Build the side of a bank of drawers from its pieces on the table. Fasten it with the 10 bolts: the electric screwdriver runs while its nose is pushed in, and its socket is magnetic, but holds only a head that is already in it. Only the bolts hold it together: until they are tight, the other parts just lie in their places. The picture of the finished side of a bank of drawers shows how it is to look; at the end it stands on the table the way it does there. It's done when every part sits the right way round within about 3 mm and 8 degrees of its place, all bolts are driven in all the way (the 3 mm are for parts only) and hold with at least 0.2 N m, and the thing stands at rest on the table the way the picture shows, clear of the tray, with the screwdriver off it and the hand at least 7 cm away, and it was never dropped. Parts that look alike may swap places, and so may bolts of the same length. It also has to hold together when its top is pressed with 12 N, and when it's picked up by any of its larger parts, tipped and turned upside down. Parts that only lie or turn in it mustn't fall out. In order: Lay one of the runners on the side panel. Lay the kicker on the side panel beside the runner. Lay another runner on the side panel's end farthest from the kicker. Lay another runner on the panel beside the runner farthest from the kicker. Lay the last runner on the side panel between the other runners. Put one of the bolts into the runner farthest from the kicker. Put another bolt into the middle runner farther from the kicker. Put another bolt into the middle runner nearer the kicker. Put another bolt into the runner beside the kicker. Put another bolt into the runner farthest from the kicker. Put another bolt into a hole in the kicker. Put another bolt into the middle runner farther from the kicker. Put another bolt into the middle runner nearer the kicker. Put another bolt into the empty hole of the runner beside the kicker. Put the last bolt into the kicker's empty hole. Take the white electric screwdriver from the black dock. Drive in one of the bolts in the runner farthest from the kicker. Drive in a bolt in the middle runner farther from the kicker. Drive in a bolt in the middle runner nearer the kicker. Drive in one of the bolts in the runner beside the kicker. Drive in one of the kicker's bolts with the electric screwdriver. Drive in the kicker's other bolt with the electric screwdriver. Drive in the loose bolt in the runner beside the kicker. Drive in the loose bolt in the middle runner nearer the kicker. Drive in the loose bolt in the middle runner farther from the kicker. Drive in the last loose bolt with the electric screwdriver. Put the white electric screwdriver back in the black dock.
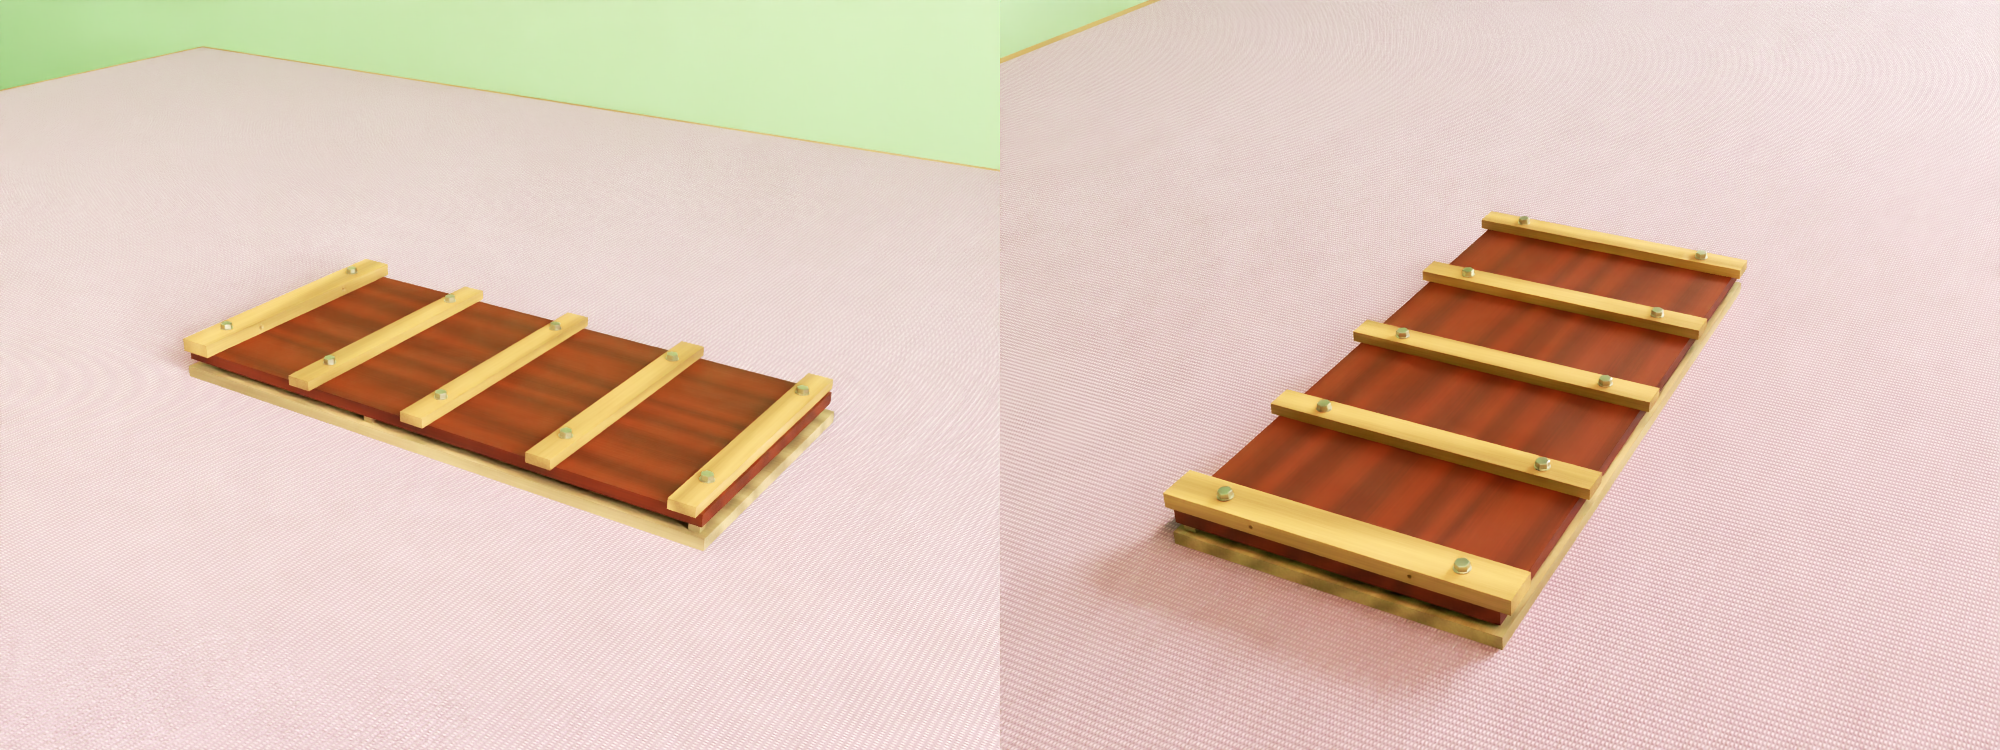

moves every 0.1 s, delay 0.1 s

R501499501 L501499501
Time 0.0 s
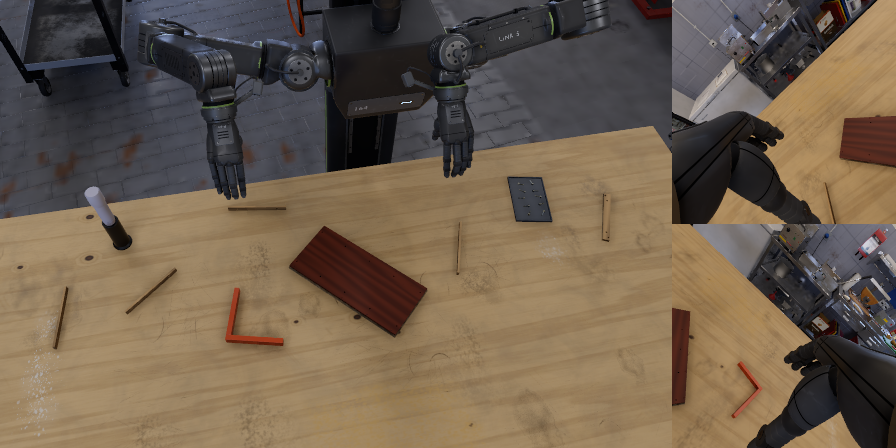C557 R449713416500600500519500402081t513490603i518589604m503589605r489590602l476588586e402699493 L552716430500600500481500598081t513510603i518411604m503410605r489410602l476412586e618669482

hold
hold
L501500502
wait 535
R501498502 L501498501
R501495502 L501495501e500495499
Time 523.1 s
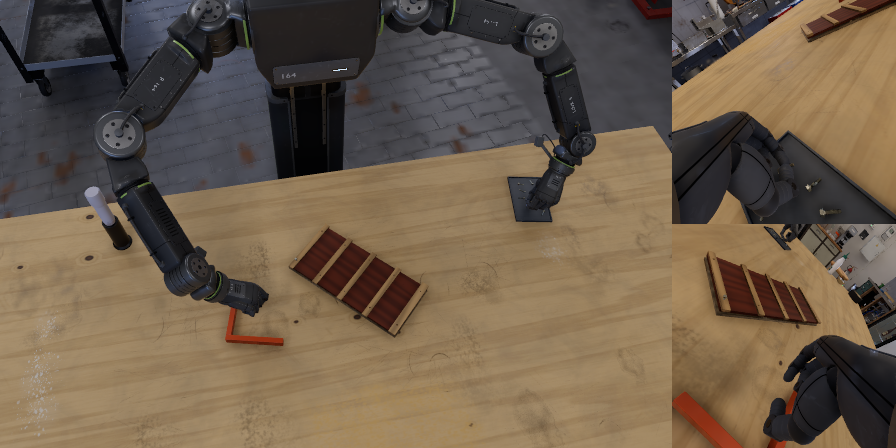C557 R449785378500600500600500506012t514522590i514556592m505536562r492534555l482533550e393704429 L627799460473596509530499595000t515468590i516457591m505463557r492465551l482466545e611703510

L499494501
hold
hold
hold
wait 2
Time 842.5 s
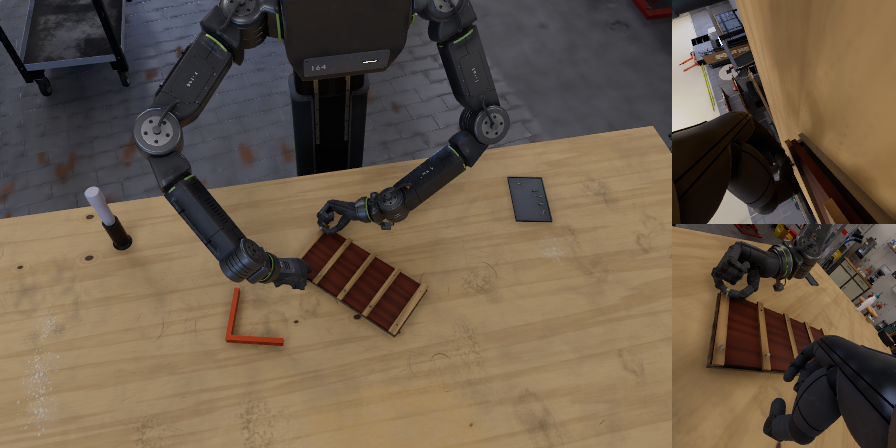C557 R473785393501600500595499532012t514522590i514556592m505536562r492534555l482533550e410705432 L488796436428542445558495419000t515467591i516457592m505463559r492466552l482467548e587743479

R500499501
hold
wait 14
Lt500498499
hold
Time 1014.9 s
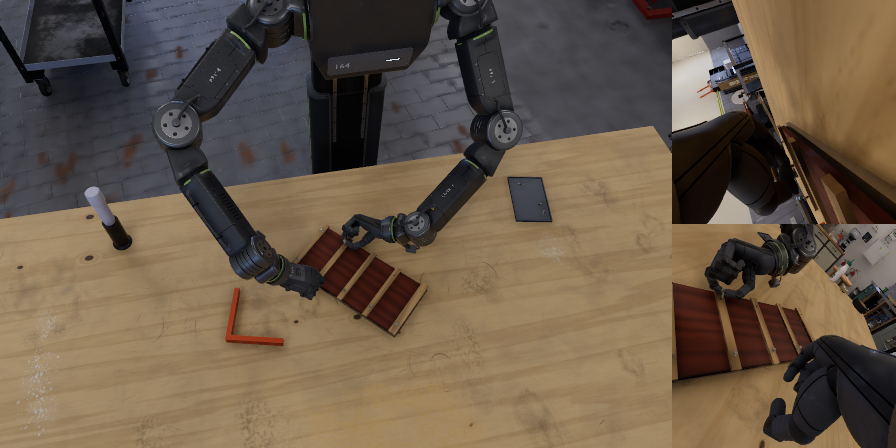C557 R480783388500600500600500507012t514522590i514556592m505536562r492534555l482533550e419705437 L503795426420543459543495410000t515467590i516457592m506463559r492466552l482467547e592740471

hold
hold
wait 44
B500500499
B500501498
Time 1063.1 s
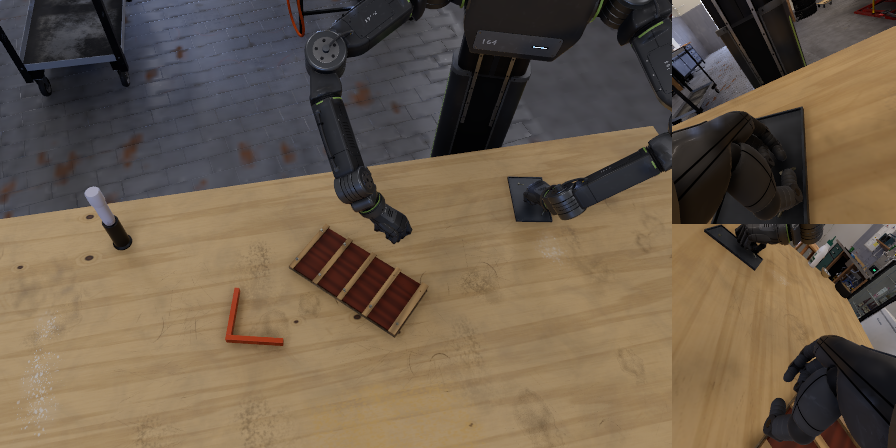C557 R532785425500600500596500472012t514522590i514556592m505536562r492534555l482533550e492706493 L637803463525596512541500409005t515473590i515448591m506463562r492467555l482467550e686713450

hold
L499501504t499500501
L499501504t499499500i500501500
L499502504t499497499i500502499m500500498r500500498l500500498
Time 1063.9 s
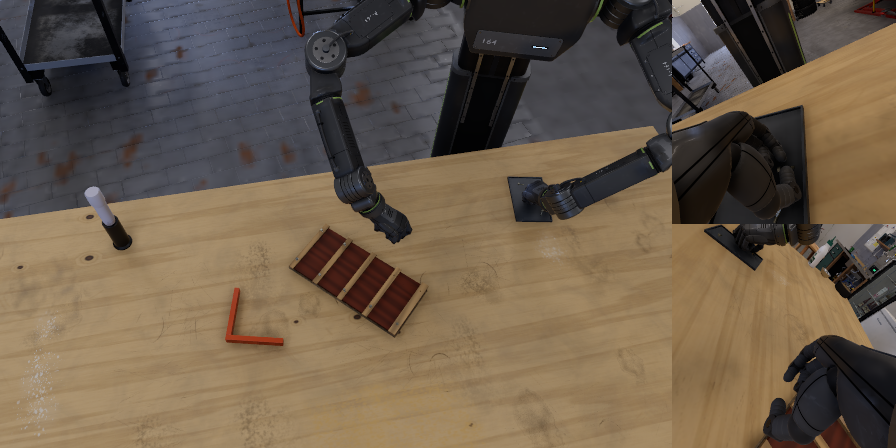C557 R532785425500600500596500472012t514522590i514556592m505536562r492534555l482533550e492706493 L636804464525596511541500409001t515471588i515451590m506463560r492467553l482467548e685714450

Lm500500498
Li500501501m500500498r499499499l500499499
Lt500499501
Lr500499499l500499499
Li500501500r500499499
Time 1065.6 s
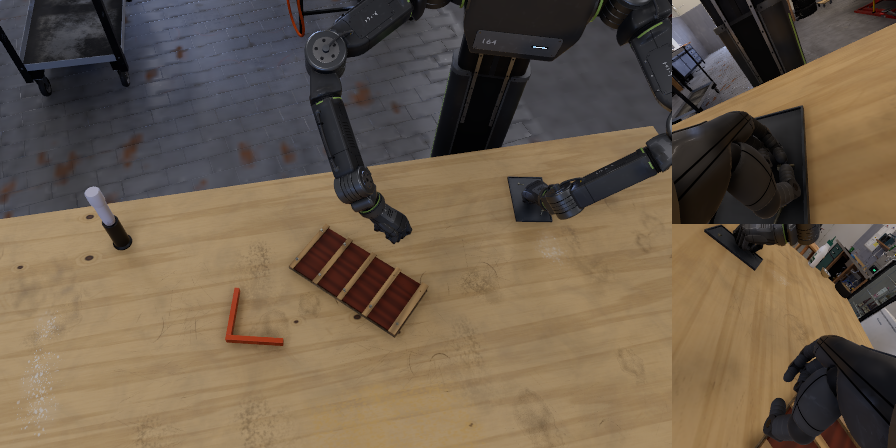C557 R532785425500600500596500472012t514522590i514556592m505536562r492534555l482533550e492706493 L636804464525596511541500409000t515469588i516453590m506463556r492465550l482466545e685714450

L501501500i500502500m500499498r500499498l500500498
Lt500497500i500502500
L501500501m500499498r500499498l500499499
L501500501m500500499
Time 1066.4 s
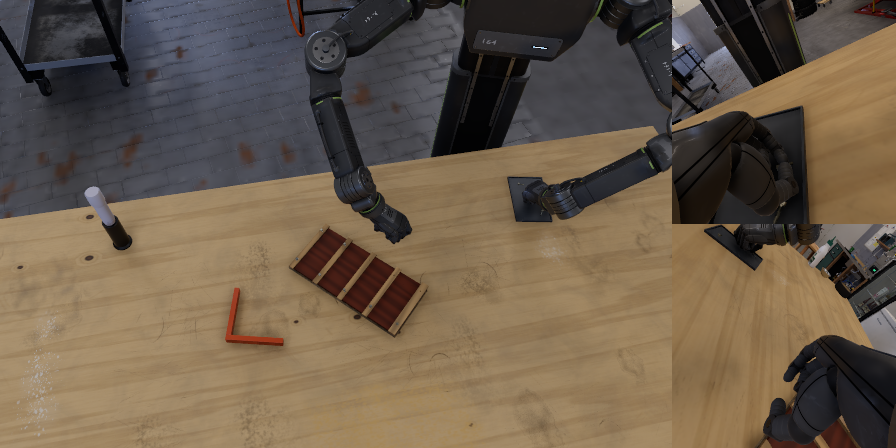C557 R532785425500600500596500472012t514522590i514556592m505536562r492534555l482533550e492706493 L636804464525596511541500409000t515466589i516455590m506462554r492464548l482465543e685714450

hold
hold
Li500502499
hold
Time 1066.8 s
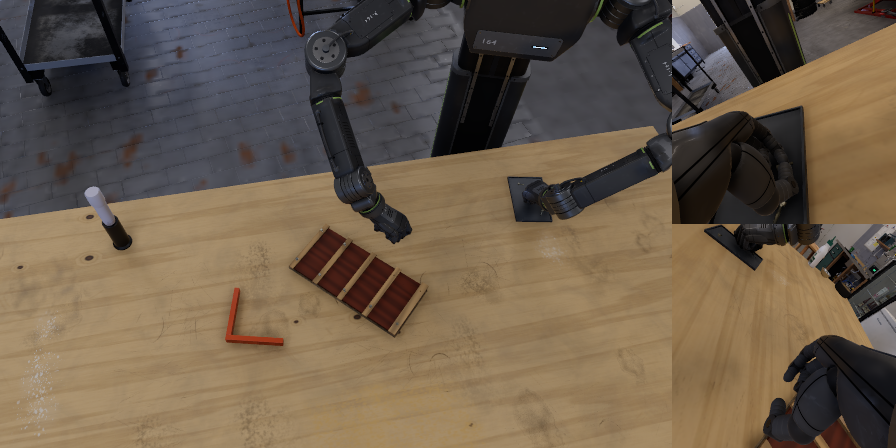C557 R532785425500600500596500472012t514522590i514556592m505536562r492534555l482533550e492706493 L636804464525596511541500409000t515466589i516455590m506462554r492464549l482466544e685714450

hold
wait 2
L501500501
L501498501i500502500
L501494501
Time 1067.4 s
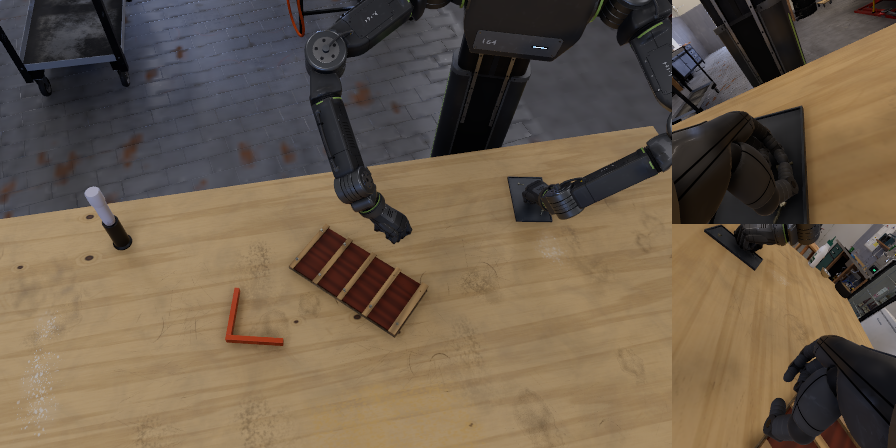C557 R532785425500600500596500472012t514522590i514556592m505536562r492534555l482533550e492706493 L637804464525596511541500409000t515466589i516455590m506462554r492464549l482466544e685714450

L500490501l501500501
L500487501m500501501
L500486501
L501486501r500501501
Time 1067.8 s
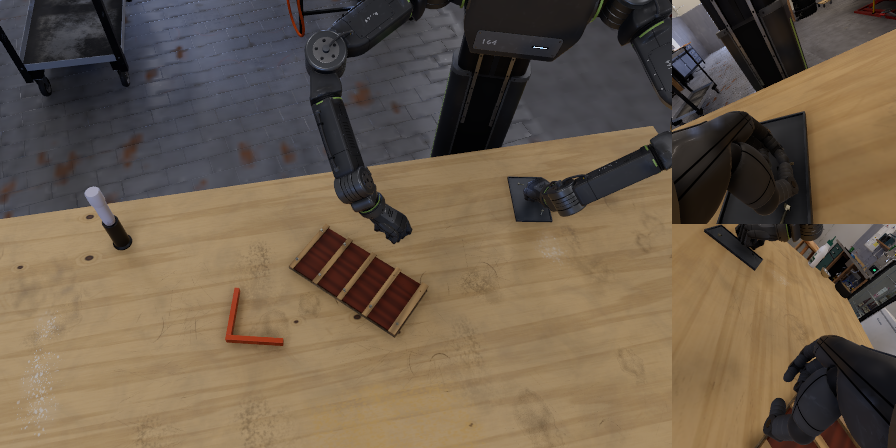C557 R532785425500600500596500472012t514522590i514556592m505536562r492534555l482533550e492706493 L636801464525596511541500409000t515466589i516455591m506463555r492464549l482466544e687712450

L501487501
L501490501
Ll500500501
Lm500500501
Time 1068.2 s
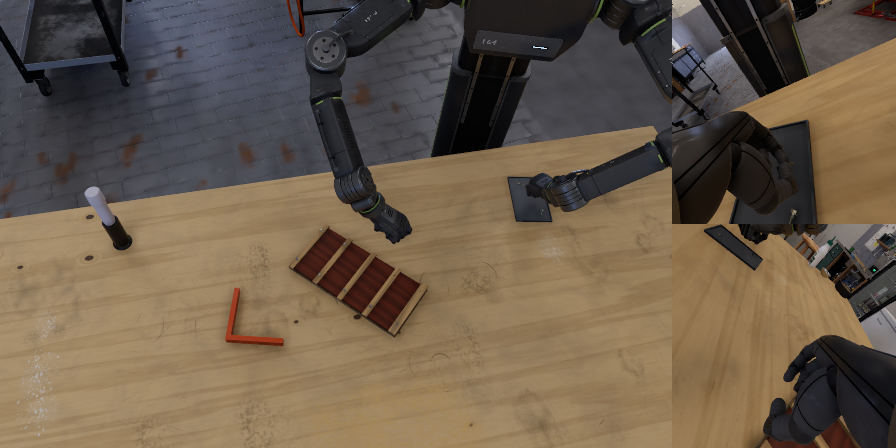C557 R532785425500600500596500472012t514522590i514556592m505536562r492534555l482533550e492706493 L637796464525596511541500409000t515466589i516455591m506463555r492465550l482466545e688709449

hold
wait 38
Lt500498500
hold
hold
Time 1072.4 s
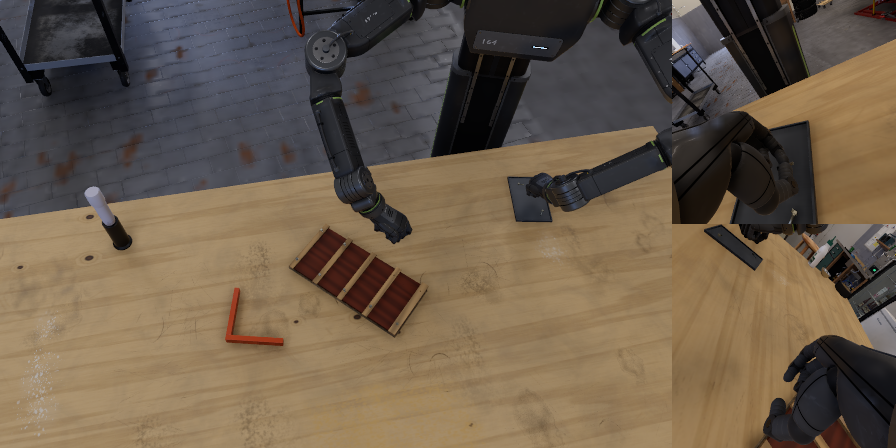C557 R532785425500600500596500472012t514522590i514556592m505536562r492534555l482533550e492706493 L637796464525596512541500409000t515466589i516455591m506463556r492465550l482466545e688709449

Li500503498
hold
hold
hold
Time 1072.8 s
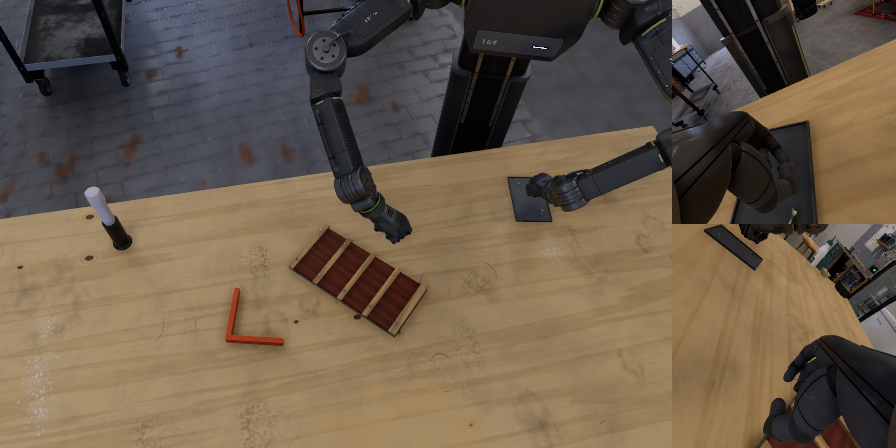C557 R532785425500600500596500472012t514522590i514556592m505536562r492534555l482533550e492706493 L637796464525596512541500409000t515466590i516455591m506463556r492465550l482466545e688709449

hold
R500499498 L500498501i500502499
R499498495 L500495501m500500501r500500501
R498498489 L498492500499500501500t500499499l500500501
R498497482 L495491499498500503500m500500501
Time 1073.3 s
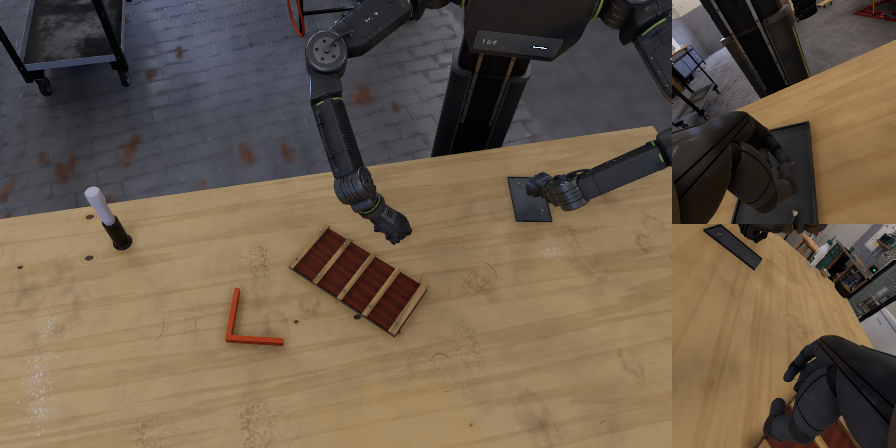C557 R531784424500600500596500472012t514522590i514556592m505536562r492534555l482533550e493706492 L636796464525596511541500409000t515466590i516455591m506463556r492465550l482466545e689709449

R497497478 L490491497498501506500m500500501r500500501
R497496477 L486493496497501508500t500499500l500501501
R496497481 L483494494496501510500i500501500m500500501r500501501
R497497485 L481496494496501511500
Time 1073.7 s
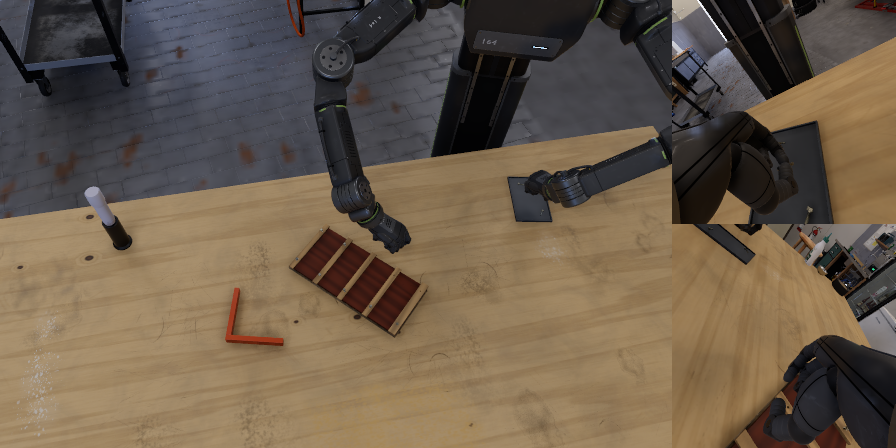C557 R530784417500600500596500472012t514522590i514556592m505536562r492534555l482533550e497708487 L633793463519598509540500408000t515466590i516455591m506463558r492465551l482466546e689707449

R498498491 L480497494495501512500m500500501
R499498496 L479498495495502512500
L479498494495502513500
L479499493495502513500
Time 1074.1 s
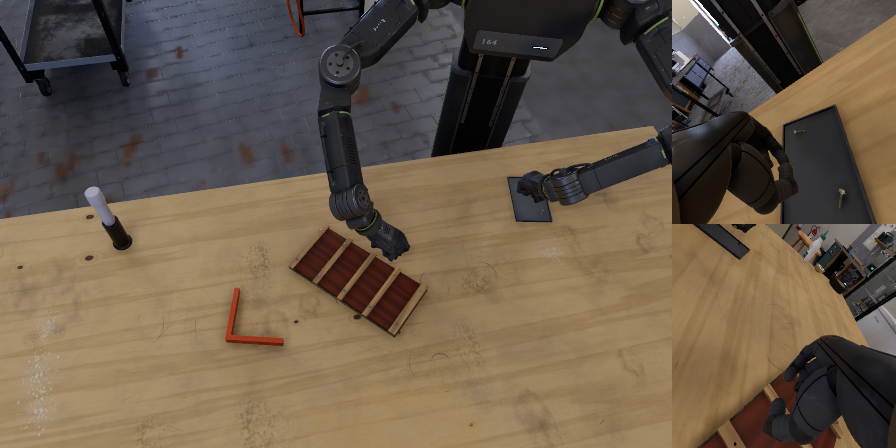C557 R529783413500600500596500472012t514522590i514556592m505536562r492534555l482533550e500709484 L626792460506600503539500408000t515466590i516455592m506463558r492466552l482467547e689708449

L480499493495501512500r500500501
L479499493495501512500
L479498494495501512500
L479498494495501513500
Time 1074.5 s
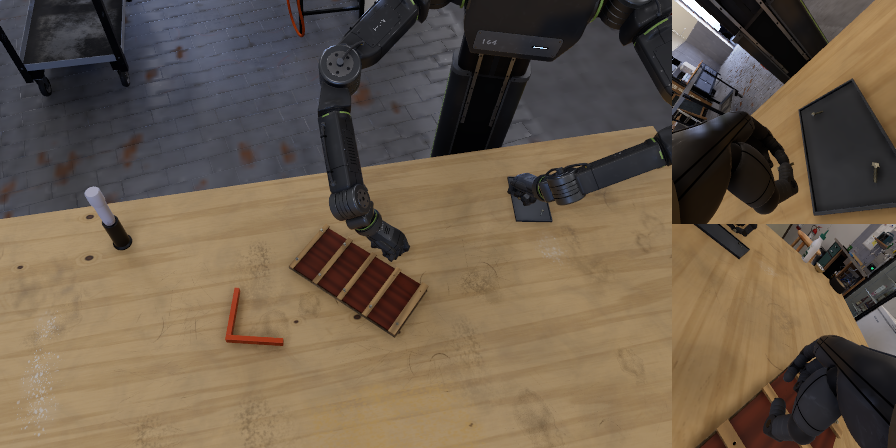C557 R529783413500600500596500472012t514522590i514556592m505536562r492534555l482533550e500709484 L618792457491600497537501407000t515466590i516455592m506463559r492466553l482467547e689710450

L479498494495501513500
R501499501 L479498493495501512500
L479498493495501512500
L478498493495501512500
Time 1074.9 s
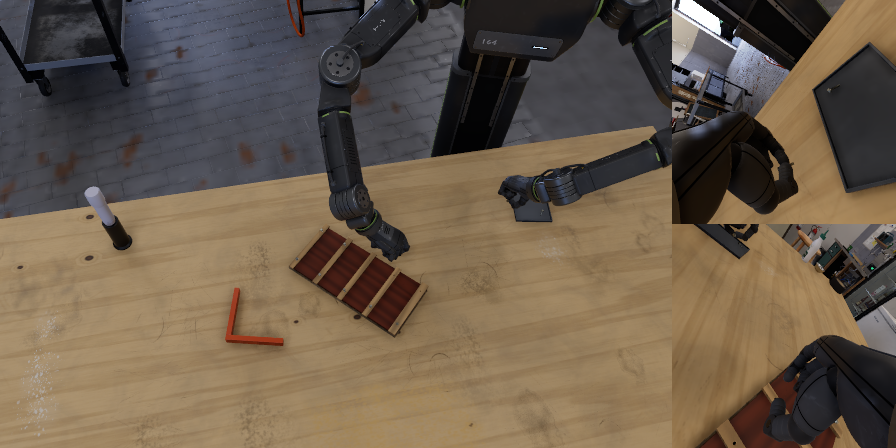C557 R529783413500600500596500472012t514522590i514556592m505536562r492534555l482533550e500709484 L609791455476597492535501406000t515466590i516455592m506463559r492466553l482467547e688712450

L478498494495502512500
L478498494495502513500
L479498494495502513500
L480499494495501512500
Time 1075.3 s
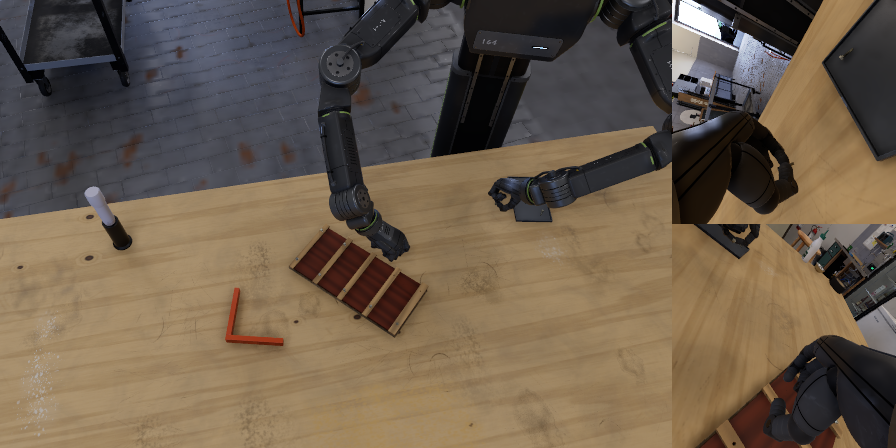C557 R529783413500600500596500472012t514522590i514556592m505536562r492534555l482533550e500709484 L601790452462591487533500406000t515466590i516455592m506463559r492466553l482467547e686715451

L480499494495501512500
L480499494495501512500
L479499493495501513500
L479500493495501512500
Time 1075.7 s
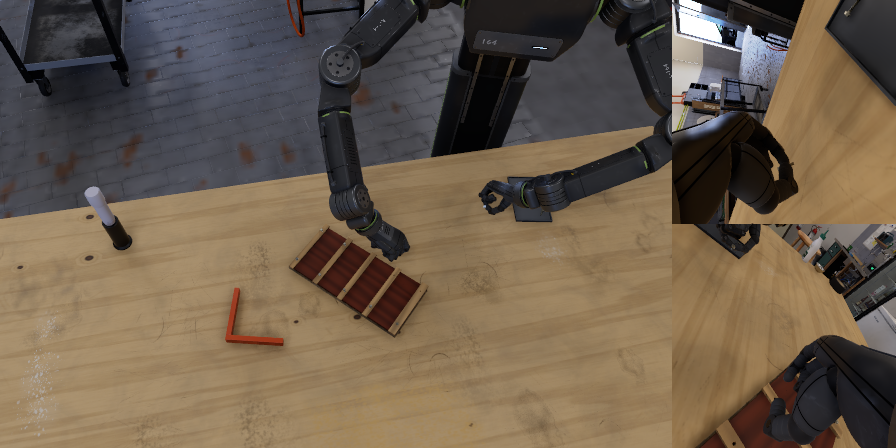C557 R529783413500600500596500472012t514522590i514556592m505536562r492534555l482533550e500709484 L593790449448584483531500405000t515466590i516455592m506463559r492466553l482467547e684720452

L479500493495501512500
L479498494495501512500
L480499494495501512500
L480500494495501513500
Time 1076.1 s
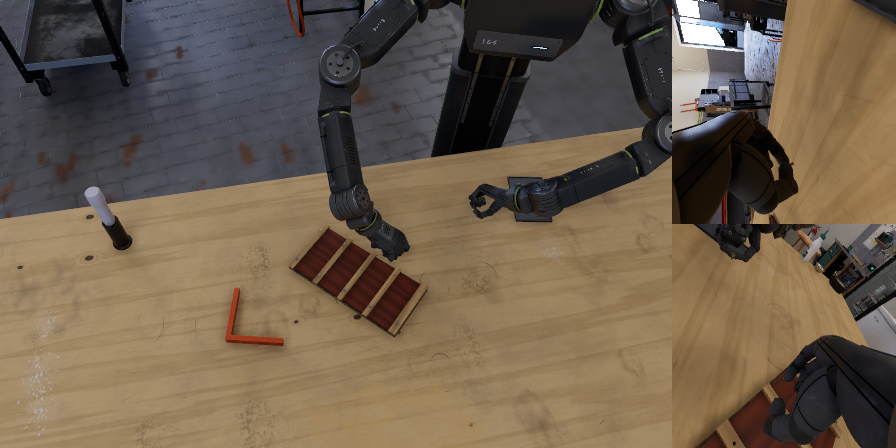C557 R529783413500600500596500472012t514522590i514556592m505536562r492534555l482533550e500709484 L585790446436574479530499405000t515466590i516455592m506463559r492466553l482467547e681725454

L480500493495501513500
L479499493495501512500
L479499493495501512500
L478499493495501512500
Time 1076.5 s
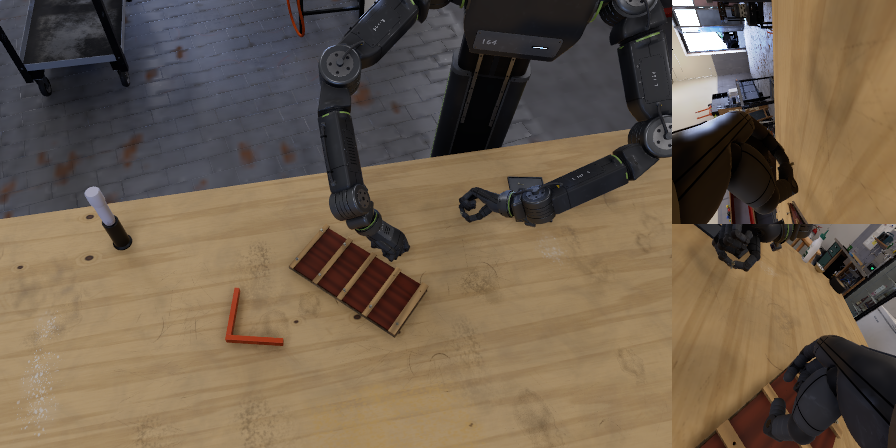C557 R529783413500600500596500472012t514522590i514556592m505536562r492534555l482533550e500709484 L577789443425562476528498404000t515466590i516455592m506463559r492466553l482467547e677731457

L479500493495501512500
L480499493495501511500
L484499495496501509500
L488499496496500507500
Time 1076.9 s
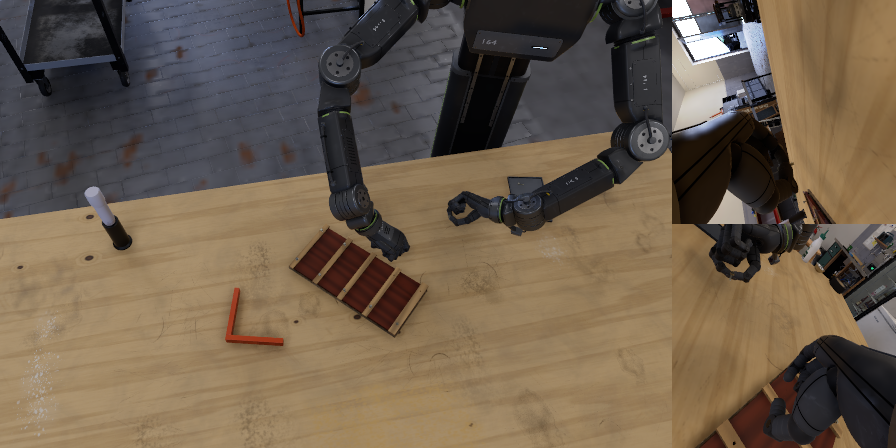C557 R529783413500600500596500472012t514522590i514556592m505536562r492534555l482533550e500709484 L568789440417549475527497404000t515466590i516455592m506463559r492466553l482467547e670736460

L493499498498500505500
hold
L500499501
hold
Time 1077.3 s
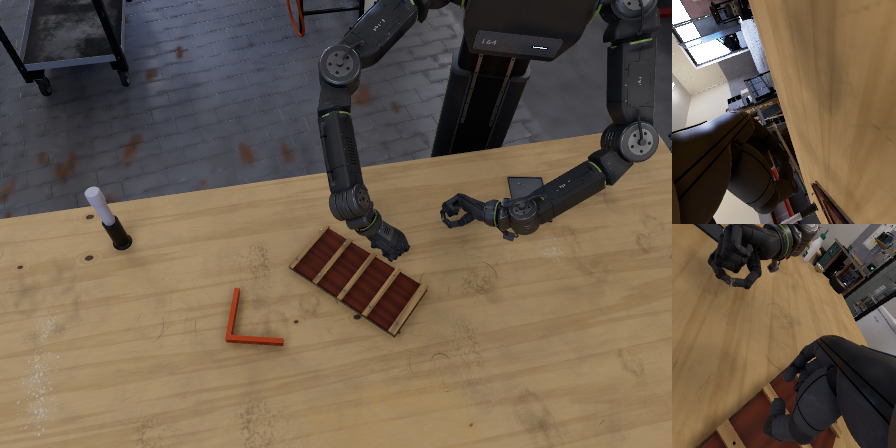C557 R529783413500600500596500472012t514522590i514556592m505536562r492534555l482533550e500709484 L565789439413543474527496404000t515466590i516455592m506463559r492466553l482467547e667739461

hold
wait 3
B500499501
B502491505
B506479513
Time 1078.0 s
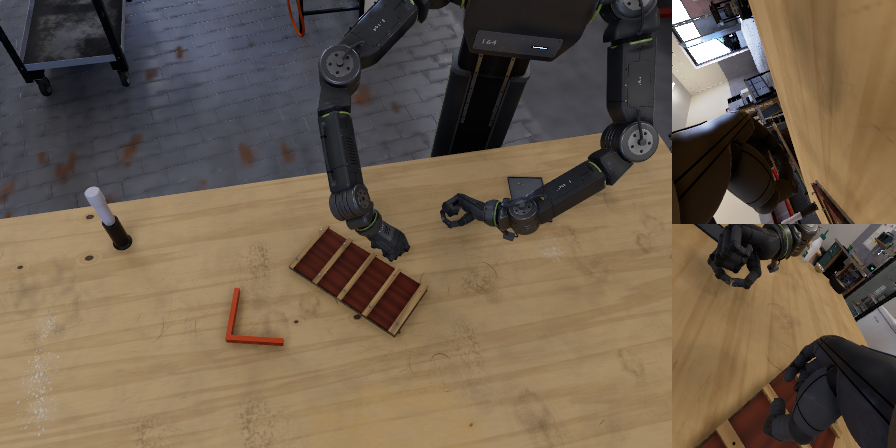C557 R529783412500600500596500472012t514522590i514556592m505536562r492534555l482533550e500709484 L565789439413543474527496404000t515466590i516455592m506463559r492466553l482467547e667739461

R498500501500500499500 B510465521
B513454527
B516448530
B517446532
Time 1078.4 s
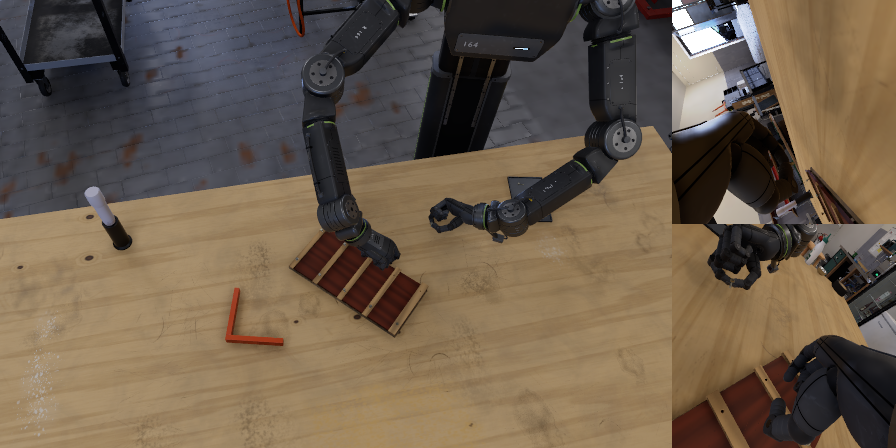C557 R521783406501600500598499478012t514522590i514556592m505536562r492534555l482533550e490709476 L555789434415543468533496406000t515466590i516455592m506463559r492466553l482467547e657739463

B515448531
B513455527
B510466521
B506478513
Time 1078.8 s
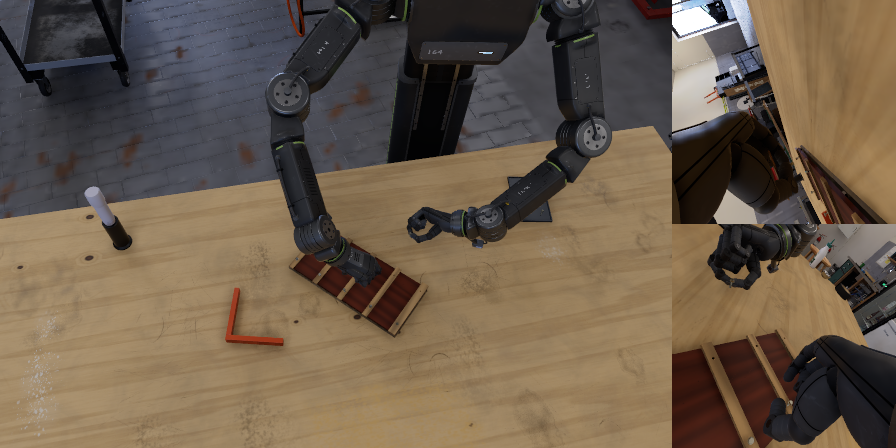C557 R511783395501600500599499487012t514522590i514556592m505536562r492534555l482533550e474709463 L542789427419543461541495409000t515466590i516455592m506463559r492466553l482467547e642739465

B502490506
B501490506
B502479513
B504465521
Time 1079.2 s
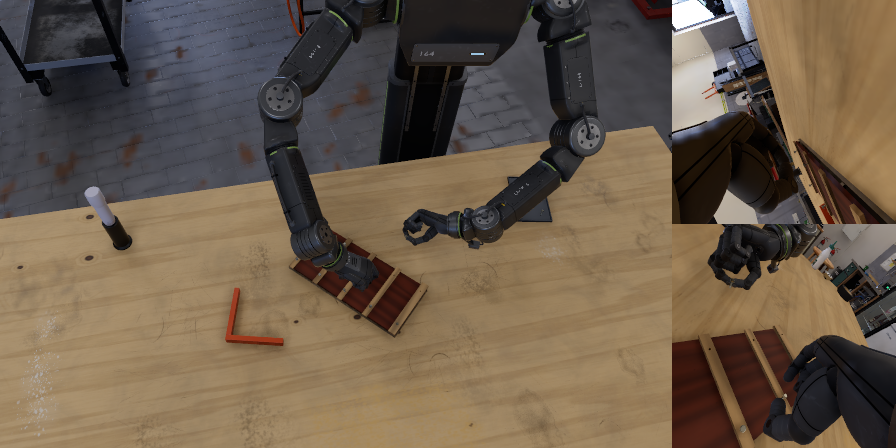C557 R510783393500600500599500489012t514522590i514556592m505536562r492534555l482533550e469709458 L541788425419542459544496410000t515466590i516455592m506463559r492466553l482467547e637739465

B505454527
B506447531
B506444533
B506446532
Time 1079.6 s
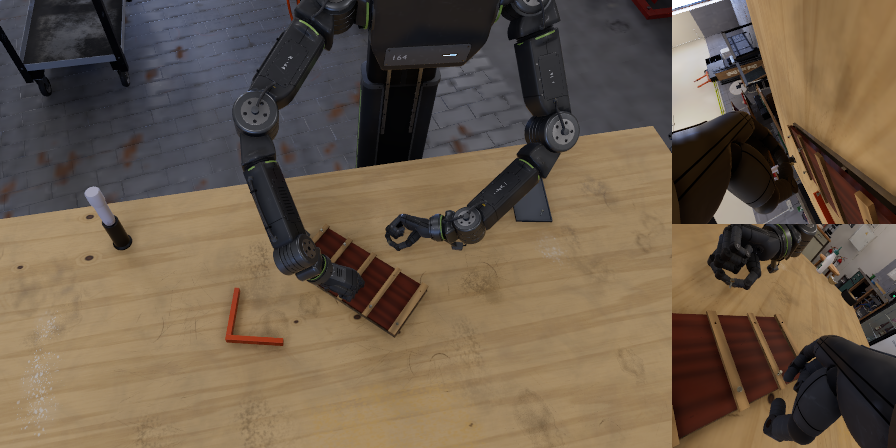C557 R501783386501600500600499497012t514522590i514556592m505536562r492534555l482533550e457709449 L528789420423543452551496414000t515466590i516455592m506463559r492466553l482467547e624739468

B505453528
B504463522
B502475515
B501488507
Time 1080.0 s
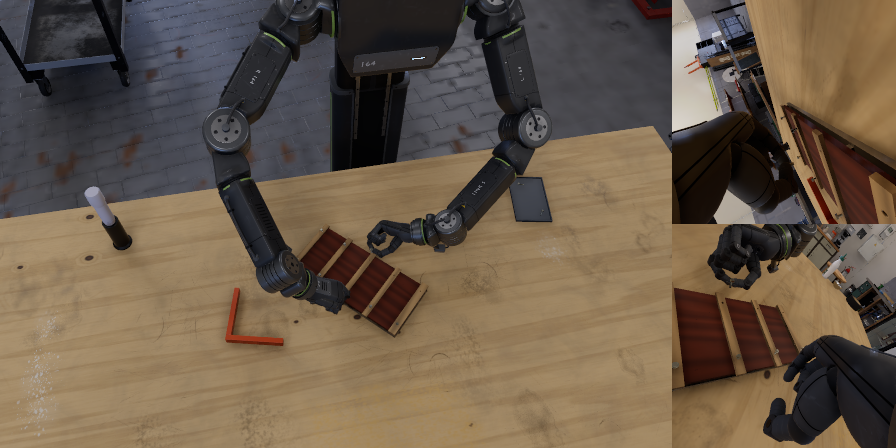C557 R494783379501600500600499505012t514522590i514556592m505536562r492534555l482533550e444709437 L519789416427543446558496418000t515466590i516455592m506463559r492466553l482467547e609739471

R503498502
hold
L501499501499500500500
hold
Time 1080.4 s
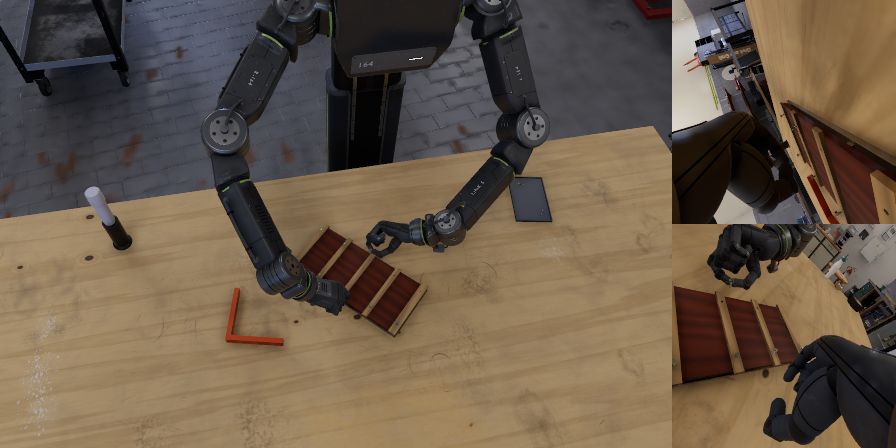C557 R494783378500600500600500506012t514522590i514556592m505536562r492534555l482533550e442709435 L519788415427542446558496419000t515466590i516455592m506463559r492466553l482467547e607739471

hold
hold
hold
hold
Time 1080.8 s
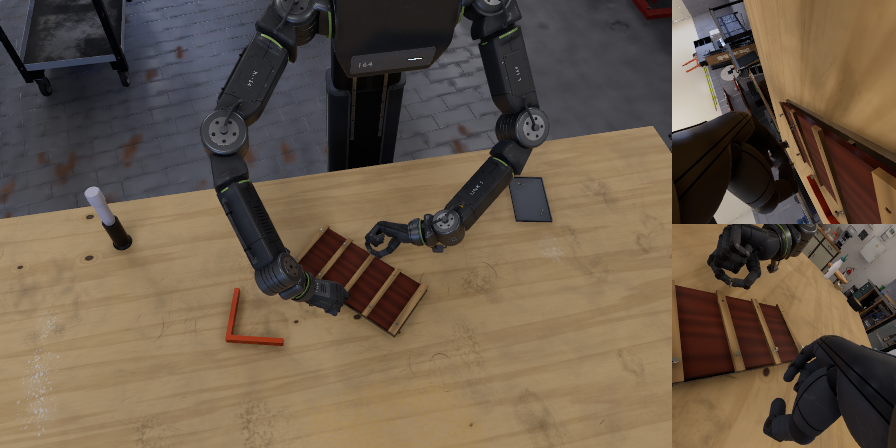C557 R493783378501600500600499506012t514522590i514556592m505536562r492534555l482533550e442709435 L518789415428542446558495419000t515466590i516455592m506463559r492466553l482467547e607739471

hold
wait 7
L500500501
L499502501
L499506501
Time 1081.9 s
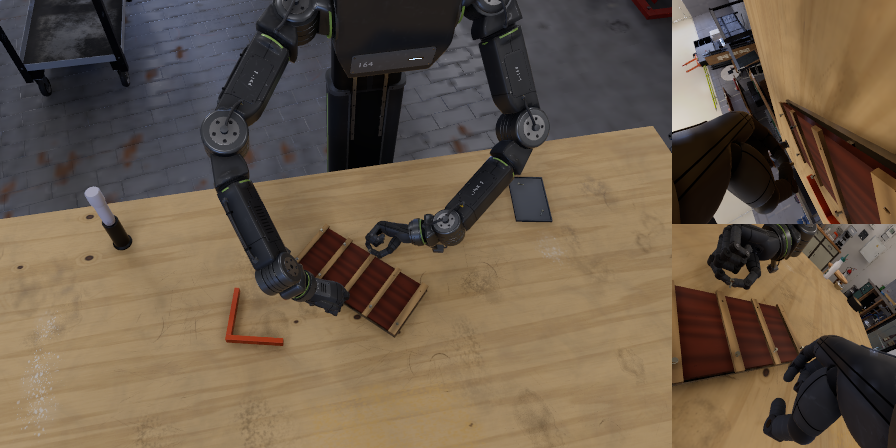C557 R494783378501600500600499506012t514522590i514556592m505536562r492534555l482533550e442709435 L518789415428542446558495419000t515466590i516455592m506463559r492466553l482467547e607739471

L499509501
L500511501
L500511502
L501510502
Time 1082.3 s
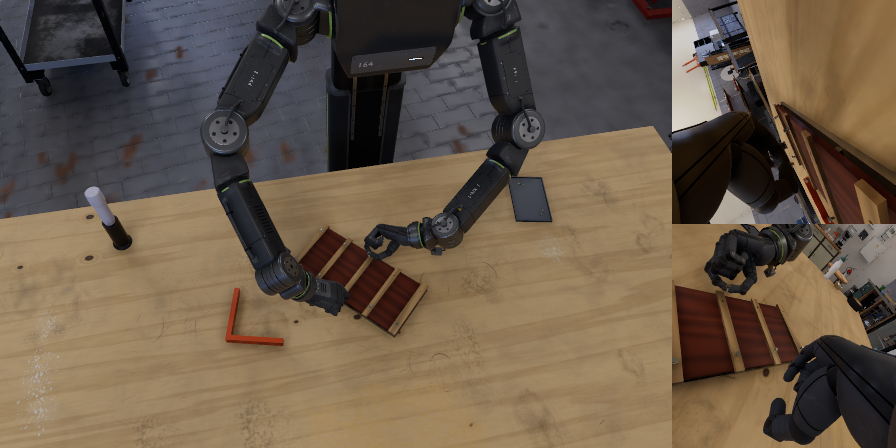C557 R494783378501600500600499506012t514522590i514556592m505536562r492534555l482533550e442709435 L518792415427542446558495419000t515466590i516455592m506463559r492466553l482467547e605740471

L501509502
hold
L500502501
hold
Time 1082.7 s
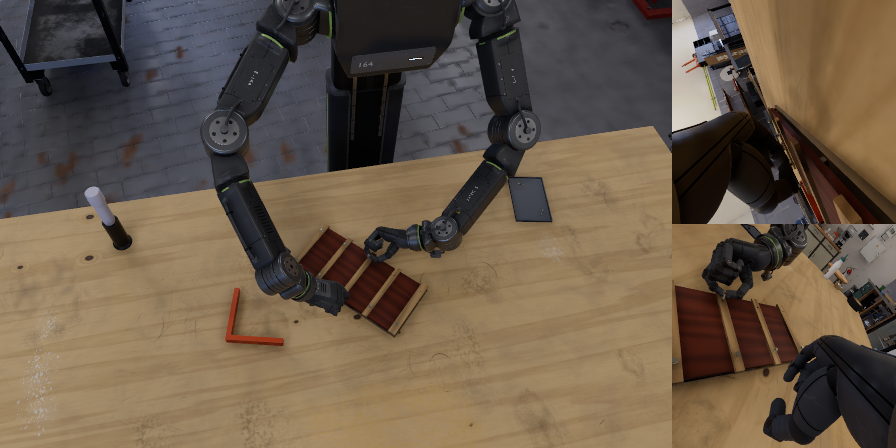C557 R494783378501600500600499506012t514522590i514556592m505536562r492534555l482533550e442709435 L518795415427542446558495419000t515466590i516455592m506463559r492466553l482467547e603741472

hold
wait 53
B501501499
hold
hold
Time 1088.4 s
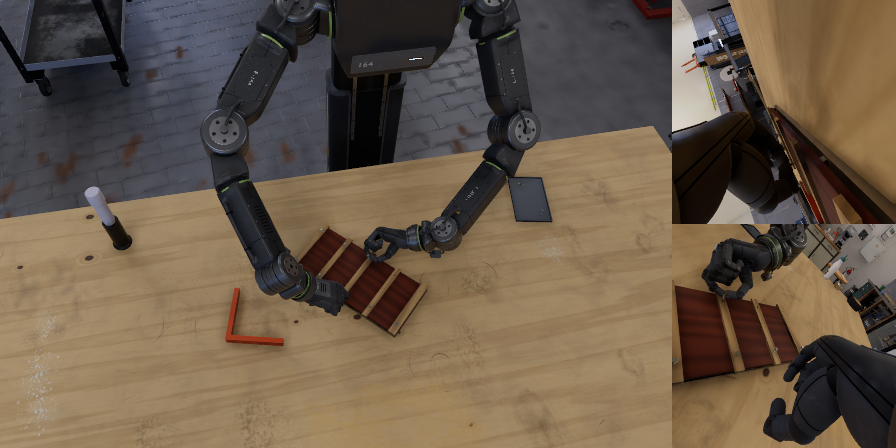C557 R494783378501600500600499506012t514522590i514556592m505536562r492534555l482533550e443709435 L518795415427542446558495419000t515466590i516455592m506463559r492466553l482467547e603741472

hold
hold
hold
hold
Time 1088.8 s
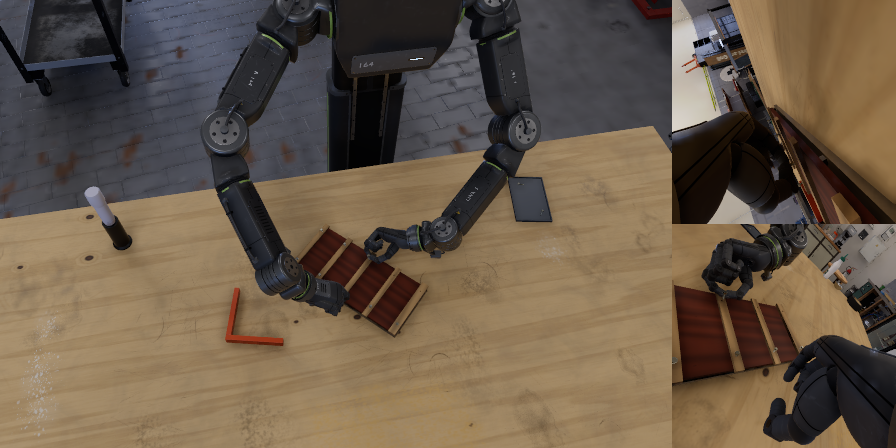C557 R494783378501600500600499506012t514522590i514556592m505536562r492534555l482533550e443709435 L518795415427542446558495419000t515466590i516455592m506463559r492466553l482467547e603741471

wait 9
R501502501 L500502501
R501504501 L500504501e499505499
hold
hold
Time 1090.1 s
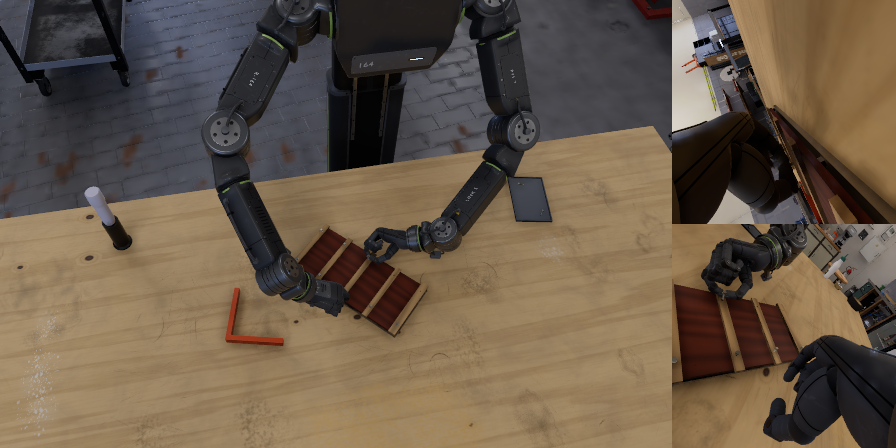C557 R494784378501600500600499506012t514522590i514556592m505536562r492534555l482533550e443710435 L518796415427542446558495419000t515466590i516455592m506463559r492466553l482467547e603742471

L501499501
hold
R500499502
hold
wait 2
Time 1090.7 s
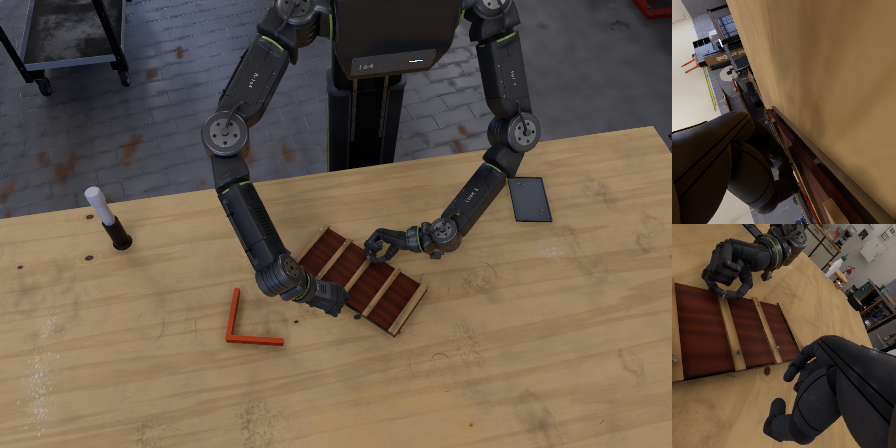C557 R494784378501600500600499506012t514522590i514556592m505536562r492534555l482533550e442710435 L518797415427542446558495419000t515466590i516455592m506463559r492466553l482467547e603743471

hold
hold
hold
hold
hold
hold
hold
hold
hold
hold
hold
hold
hold
hold
hold
hold
hold
hold
hold
hold
hold
hold
hold
hold
hold
hold
hold
hold
hold
hold
hold
hold
hold
hold
hold
hold
hold
hold
hold
hold
hold
hold
hold
hold
hold
hold
hold
B500500501
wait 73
Lt501499499
hold
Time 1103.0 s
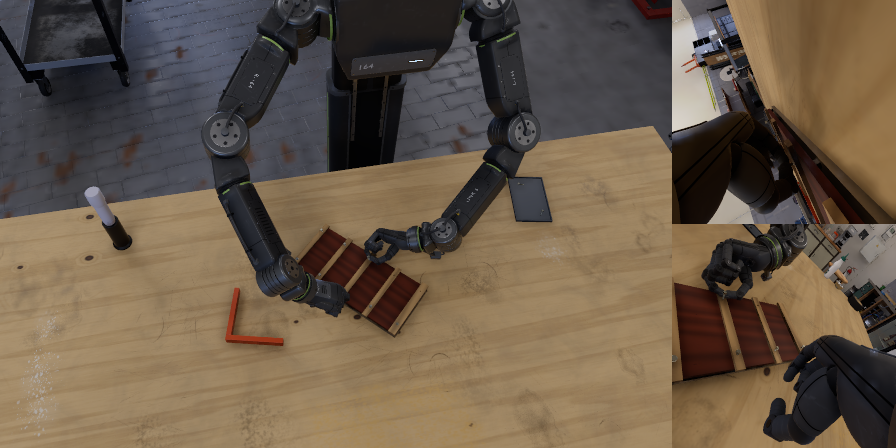C557 R494784378501600500600499506012t514522590i514556592m505536562r492534555l482533550e443710435 L518797415428542446558495419000t515466590i516455592m506463559r492466553l482467547e603743472

hold
Lt500499500
hold
hold
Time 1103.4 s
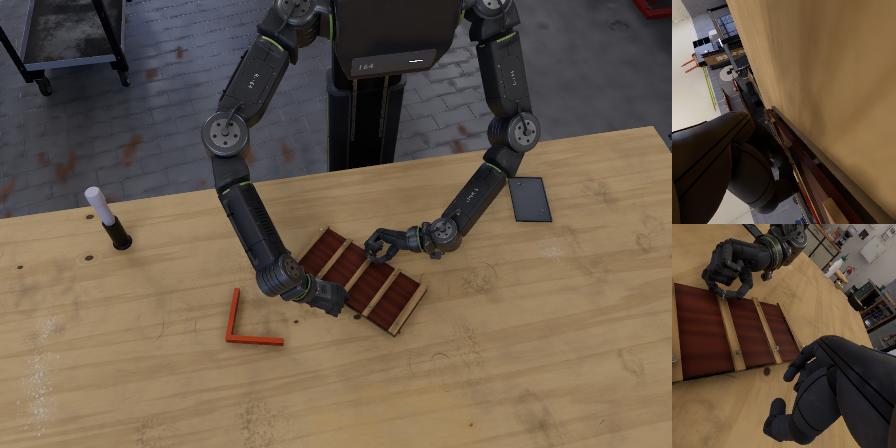C557 R494784378501600500600499506012t514522590i514556592m505536562r492534555l482533550e443710435 L518797415428542446558495419000t515466590i516455592m506463559r492466553l482467547e603743472

hold
hold
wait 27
Lt500499500
Lt500501500i500499500
